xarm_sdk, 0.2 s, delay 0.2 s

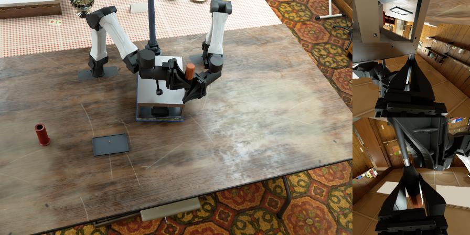R 443 28 1005, 31 95 -1, -95 31 -2, 36. L 443 30 901, 43 -90 -10, 90 43 0, 9. Camera 1401 -410 2071, -58 25 -78, 29 95 9
right.set_servo_cartesian([442.6, 28.4, 1005.4, -117.3, 88.8, -45.2])
right.set_gripper_position(407)
left.set_servo_cartesian([442.7, 30.5, 901.0, 177.9, 84.2, 113.3])
left.set_gripper_position(105)

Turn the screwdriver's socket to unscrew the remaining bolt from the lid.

right.set_servo_cartesian([442.7, 28.4, 1005.4, -119.2, 88.8, -47.2])
right.set_gripper_position(293)
left.set_servo_cartesian([441.7, 30.1, 901.2, 182.2, 84.0, 133.8])
left.set_gripper_position(0)
